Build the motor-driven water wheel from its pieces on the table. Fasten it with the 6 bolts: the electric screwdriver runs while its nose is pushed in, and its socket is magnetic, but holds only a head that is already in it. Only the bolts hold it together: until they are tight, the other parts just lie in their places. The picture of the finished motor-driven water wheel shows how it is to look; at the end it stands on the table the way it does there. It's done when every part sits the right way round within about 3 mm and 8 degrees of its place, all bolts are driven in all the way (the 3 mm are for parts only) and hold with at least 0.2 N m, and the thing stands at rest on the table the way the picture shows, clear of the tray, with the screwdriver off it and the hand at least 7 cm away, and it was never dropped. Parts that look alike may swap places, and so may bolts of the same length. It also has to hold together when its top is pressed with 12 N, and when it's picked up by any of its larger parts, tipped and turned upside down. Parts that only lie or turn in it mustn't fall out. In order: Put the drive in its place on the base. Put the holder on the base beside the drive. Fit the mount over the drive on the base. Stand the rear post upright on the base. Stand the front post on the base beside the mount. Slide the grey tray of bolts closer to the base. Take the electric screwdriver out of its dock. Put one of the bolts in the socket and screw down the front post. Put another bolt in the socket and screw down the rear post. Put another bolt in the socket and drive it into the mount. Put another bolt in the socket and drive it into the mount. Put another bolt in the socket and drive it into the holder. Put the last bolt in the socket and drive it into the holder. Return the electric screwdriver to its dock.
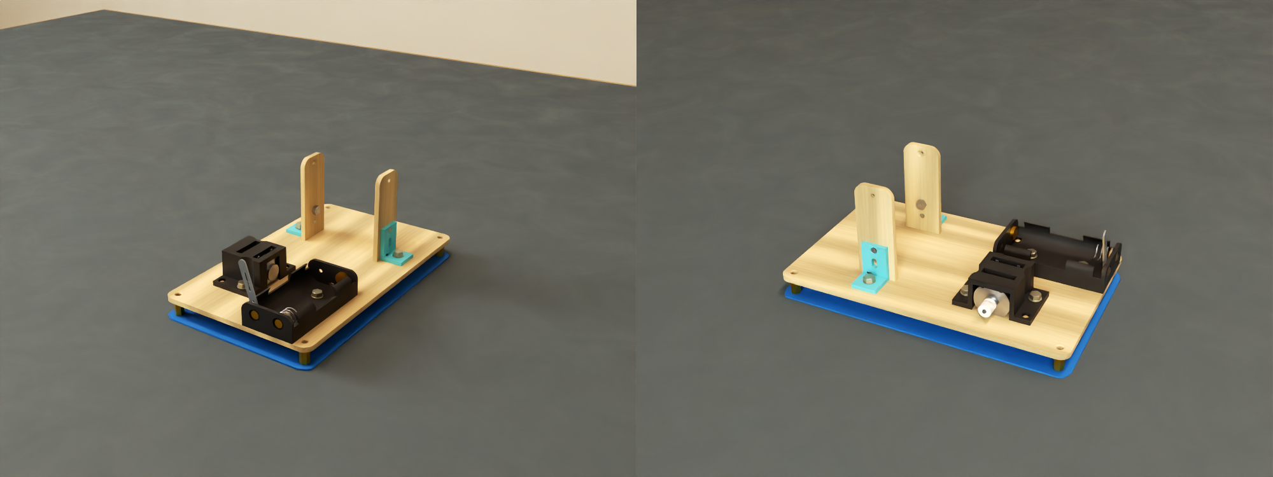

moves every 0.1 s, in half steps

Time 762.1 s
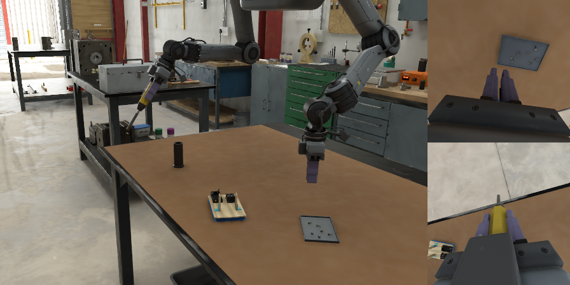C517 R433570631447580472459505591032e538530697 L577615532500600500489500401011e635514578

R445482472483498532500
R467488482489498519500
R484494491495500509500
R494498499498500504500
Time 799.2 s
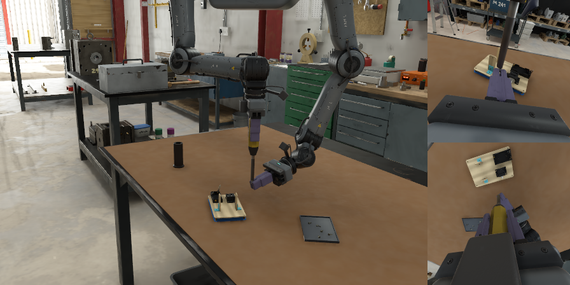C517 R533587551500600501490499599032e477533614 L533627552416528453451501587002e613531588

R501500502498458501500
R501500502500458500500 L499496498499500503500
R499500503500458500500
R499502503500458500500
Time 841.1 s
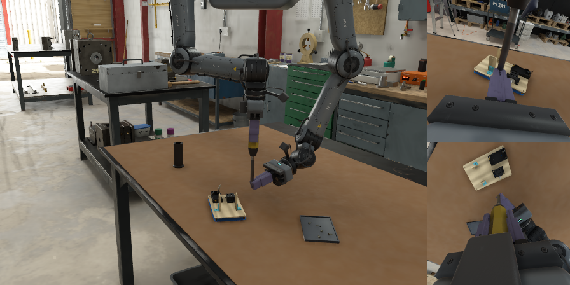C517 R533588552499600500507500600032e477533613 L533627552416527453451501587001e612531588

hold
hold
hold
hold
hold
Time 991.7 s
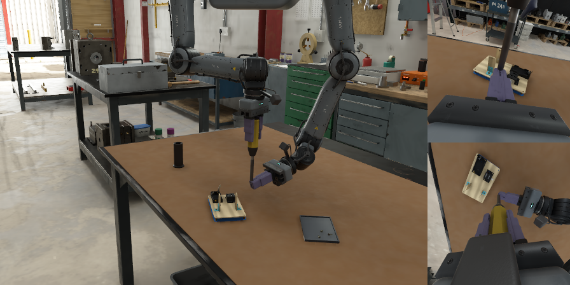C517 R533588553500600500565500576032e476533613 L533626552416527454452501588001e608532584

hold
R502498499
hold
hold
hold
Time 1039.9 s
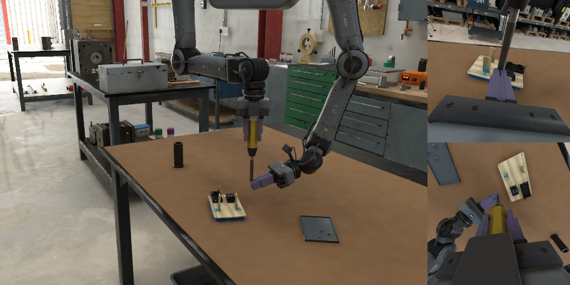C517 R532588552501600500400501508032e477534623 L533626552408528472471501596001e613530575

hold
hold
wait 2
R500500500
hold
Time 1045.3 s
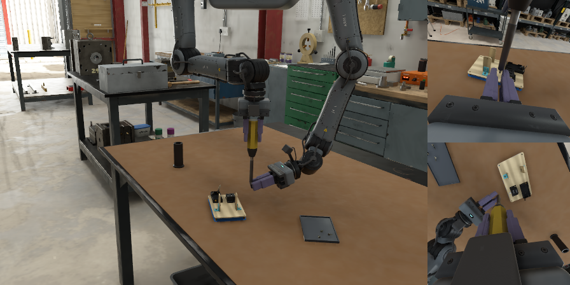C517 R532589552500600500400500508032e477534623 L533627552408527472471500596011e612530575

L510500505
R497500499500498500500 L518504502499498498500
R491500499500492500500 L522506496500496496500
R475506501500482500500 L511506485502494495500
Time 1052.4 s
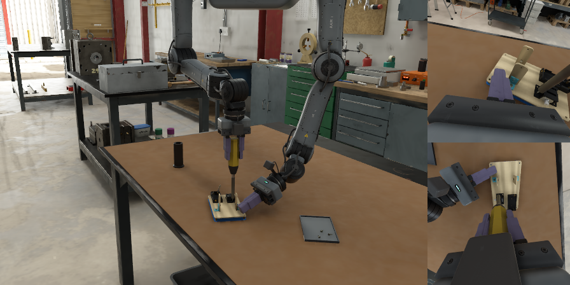C517 R518604552501600500404501474032e472534629 L522639533420543457453501588000e592533573

R500504500
R500502500
L503512503
hold
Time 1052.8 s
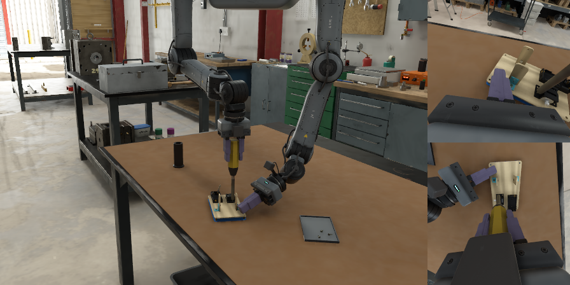C517 R518605552501600500404501474032e472534629 L522639532420542457453501588000e591533573

hold
hold
R501498502498498501500
hold
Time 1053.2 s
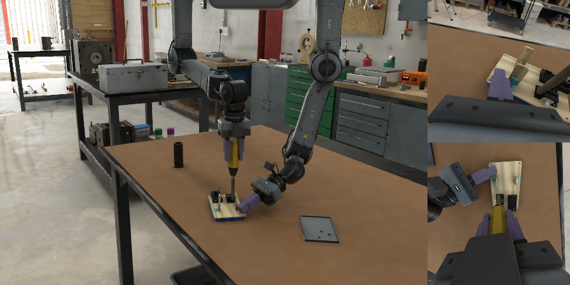C517 R518605552500600500404500473032e472534629 L522639532420542457453501588000e591533573

R500498500500500500500
hold
hold
hold
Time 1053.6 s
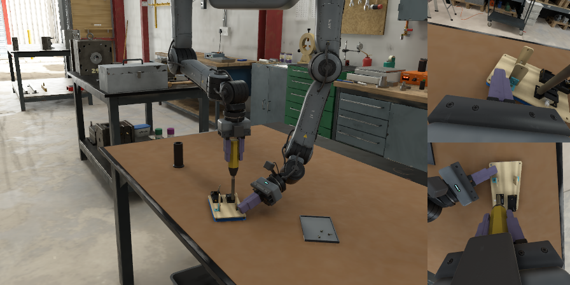C517 R518605552500600500404500473032e472534629 L522639532420542457453501588000e591533573

hold
hold
hold
R500500500
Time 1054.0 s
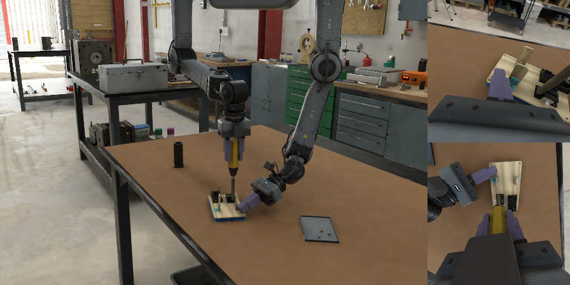C517 R518605552500600500404500473032e472534629 L522639532420542457453501588000e591533573

R500502500
R500504500
R500506500
R500506500 L506510504
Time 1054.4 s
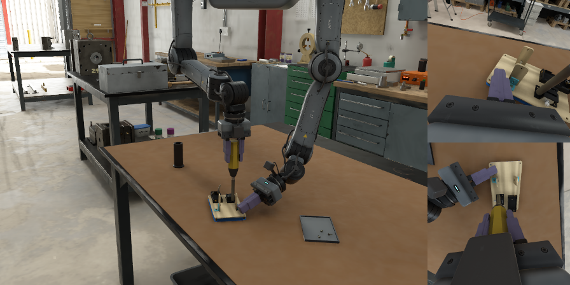C517 R518606552500600501404501473032e473534628 L522639532420542457453501588000e591533573

R499508503
R499508503
R499508503
R499508503
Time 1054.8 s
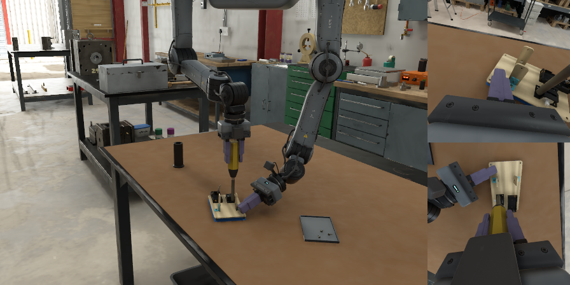C517 R518607552501600501404501473032e473534628 L522639532420542457453501588000e591533573

R498510501
hold
R501508502
hold
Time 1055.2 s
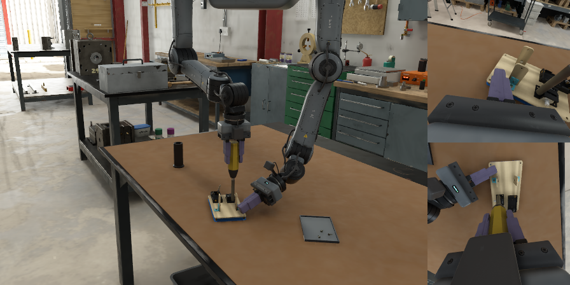C517 R518607552500600501404501473032e473534628 L522639532420542457453501588000e591533573

R499508503
hold
R499508503
hold
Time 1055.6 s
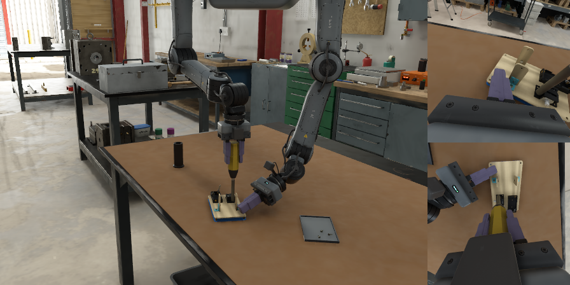C517 R518607552501600501404501473032e473534628 L522639532420542457453501588000e591533573

hold
R501508502
R501510502
hold
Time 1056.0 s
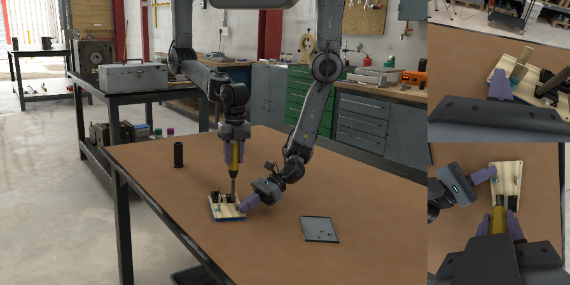C517 R518607552500600501404500473032e473534628 L522639532420542457453501588000e591533573

R499508503
hold
R499508503
hold
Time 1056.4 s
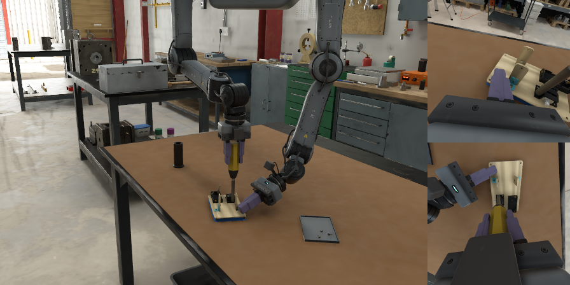C517 R518607552500600501404501473032e473534628 L522639532420542457453501588000e591533573

hold
R499508503
hold
hold
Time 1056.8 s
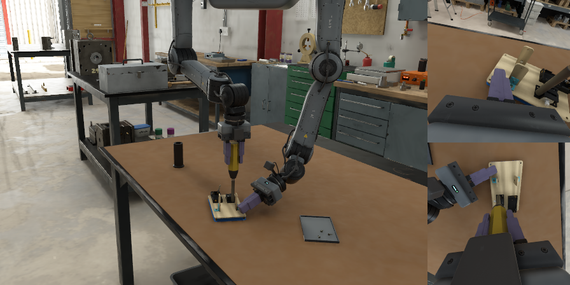C517 R518608552500600501404501473032e473534628 L522639532420542457453501588000e591533573

R499508503
hold
hold
hold
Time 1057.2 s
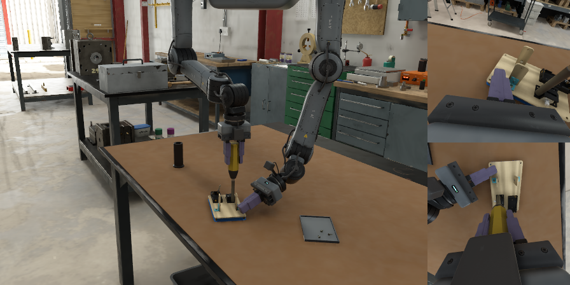C517 R518608552500600501404500473032e473534628 L522639532420542457453501588000e591533573

hold
R501508502
hold
hold
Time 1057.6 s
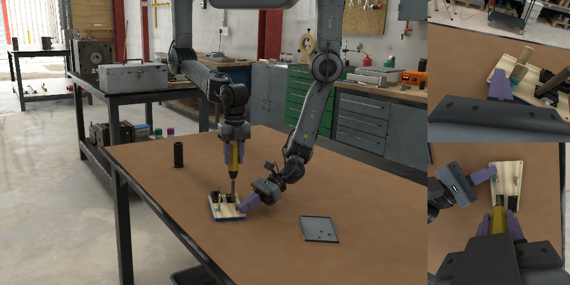C517 R518608552500600501404500472032e472534628 L522639532420542457453501588000e591533573

hold
hold
hold
hold
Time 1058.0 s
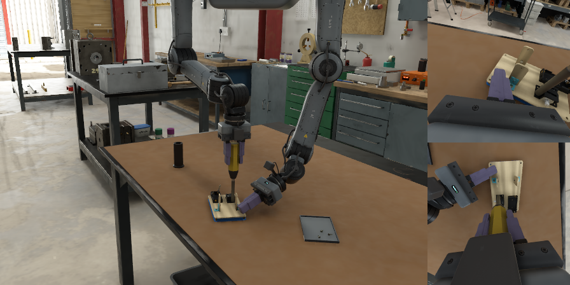C517 R518608552500600501404500473032e473534628 L522639532420542457453501588000e591533573

hold
hold
hold
hold
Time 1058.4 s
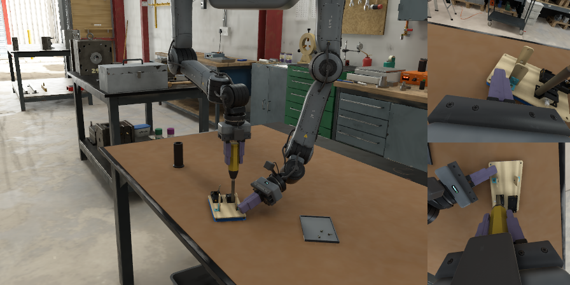C517 R518608552500600501404500473032e473534628 L522639532420542457453501588000e591533573

hold
hold
hold
hold
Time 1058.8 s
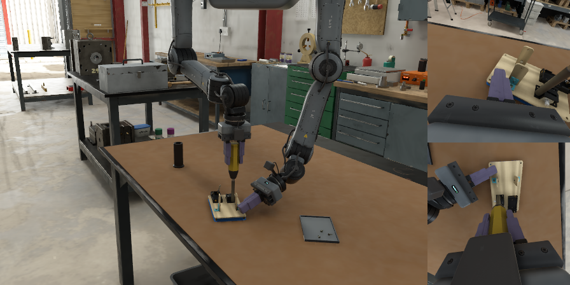C517 R518608552500600501404500473032e473534628 L522639532420542457453501588000e591533573

hold
hold
hold
hold
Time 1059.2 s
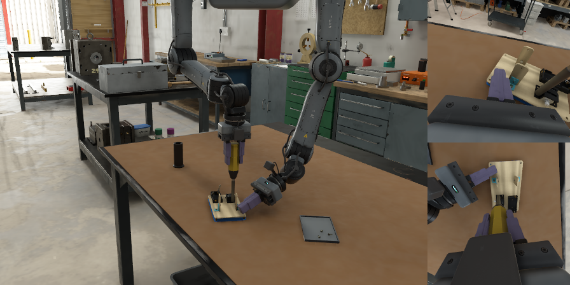C517 R518608552500600501404501473032e473534628 L522639532420542457453501588000e591533573

hold
hold
hold
hold
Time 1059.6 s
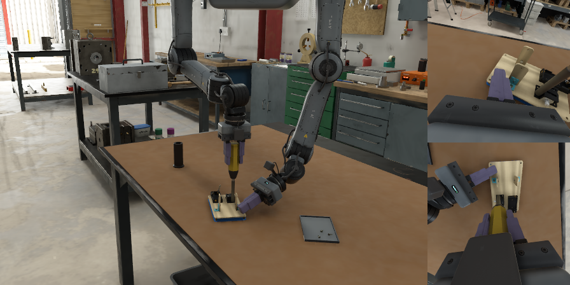C517 R518608552500600501404501473032e473534628 L522639532420542457453501588000e591533573

hold
hold
hold
hold
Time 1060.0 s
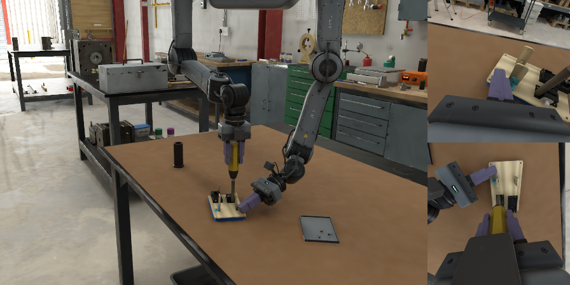C517 R518608552500600501404501473032e473534628 L522639532420542457453501588000e591533573

hold
hold
hold
hold
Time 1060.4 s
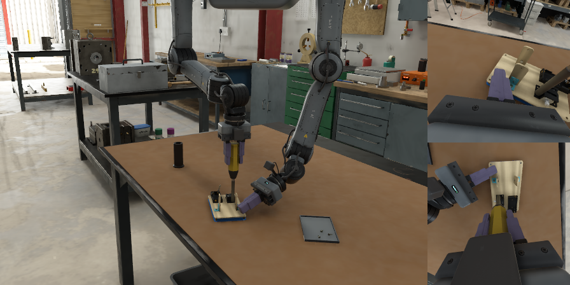C517 R518608552500600501404501473032e473534628 L522639532420542457453501588000e591533573

hold
hold
hold
hold
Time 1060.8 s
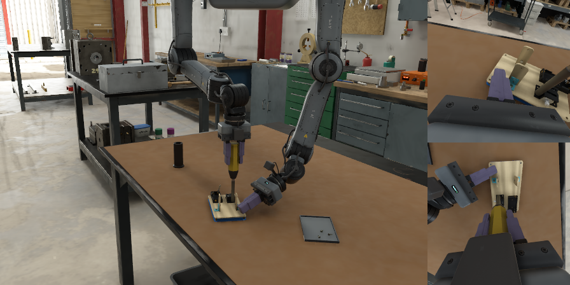C517 R518608552500600501404501473032e473534628 L522639532420542457453501588000e591533573

hold
hold
hold
hold
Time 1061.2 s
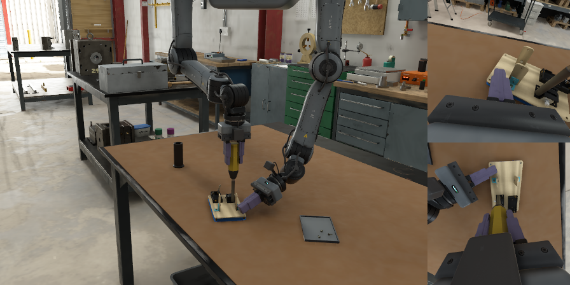C517 R518608552500600501404501473032e473534628 L522639532420542457453501588000e591533573

hold
hold
hold
hold
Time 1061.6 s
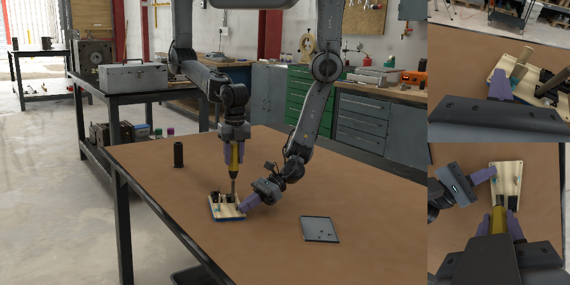C517 R518608552500600501404501473032e473534628 L522639532420542457453501588000e591533573

hold
hold
hold
hold
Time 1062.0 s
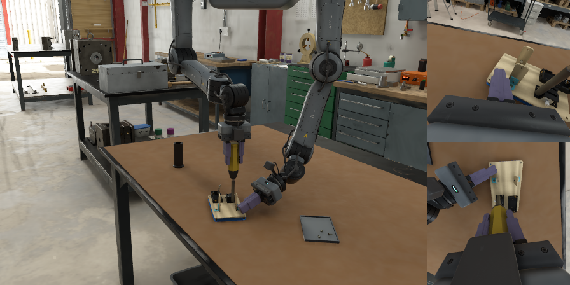C517 R518608552500600501404501473032e473534628 L522639532420542457453501588000e591533573

hold
hold
hold
hold
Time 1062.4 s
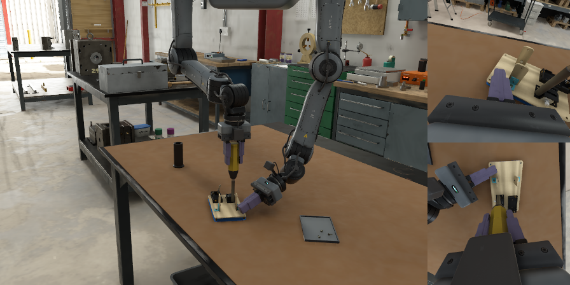C517 R518608552500600501404501473032e473534628 L522639532420542457453501588000e591533573

hold
hold
hold
hold
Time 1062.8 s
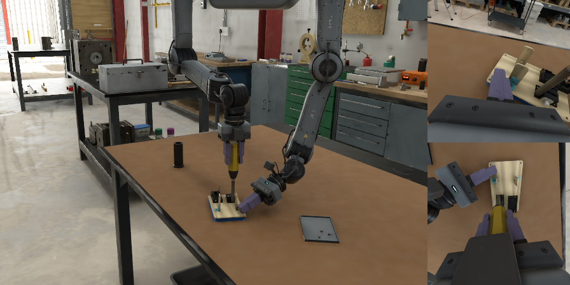C517 R518608552500600501404500473032e473534628 L522639532420542457453501588000e591533573

hold
hold
hold
hold
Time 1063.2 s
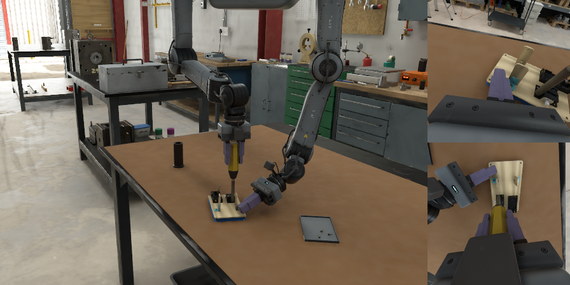C517 R518608552500600501404500473032e473534628 L522639532420542457453501588000e591533573

hold
hold
hold
hold
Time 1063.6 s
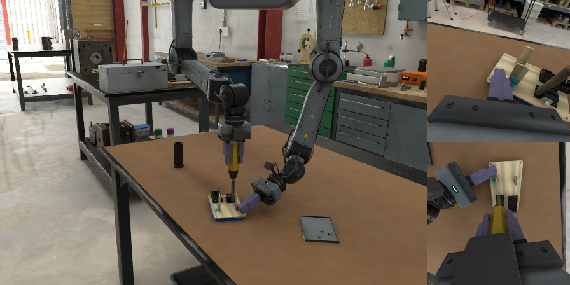C517 R518608552500600501404500473032e473534628 L522639532420542457453501588000e591533573

hold
hold
hold
hold
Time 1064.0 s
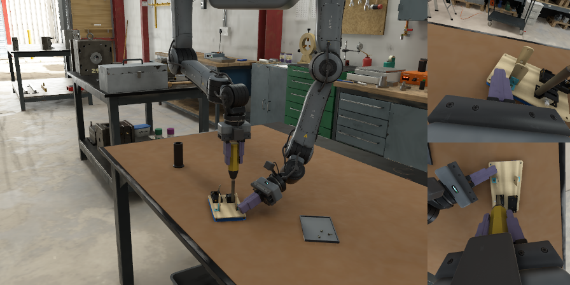C517 R518608552500600501404500473032e473534628 L522639532420542457453501588000e591533573

hold
hold
hold
hold
